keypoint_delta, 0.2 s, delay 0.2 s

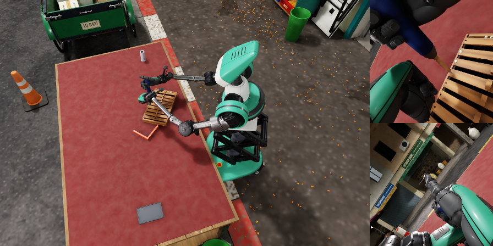R -306 1349 1219, -34 -10 -94, -94 -7 35, 0, tips 67 95 80, 22 46 81, 5 40 77, -11 35 69, -29 43 74. L -306 1516 1213, 0 100 0, 64 0 -77, 0, tips 21 -44 81, 17 -48 125, 7 -43 74, -10 -40 66, -22 -39 59. Base. Camera 1579, -1 83 56, 100 2 0

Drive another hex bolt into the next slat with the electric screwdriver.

R500502501501501500501501500t498501500i499500497m500501495r500501496l500500499 L500500500503500496498500503t500500500i500499500m500500500r500500500l501500500 B500500500
